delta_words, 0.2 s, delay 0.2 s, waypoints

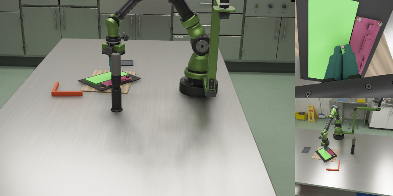R -148 649 1926, 0 100 2, 91 1 -42, 6. Camera 712, 0 38 92, 100 -1 0

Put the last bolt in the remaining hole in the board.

R left 16 down 3 near 88 tipaway 14 ccw 15 tipright 4 close 1
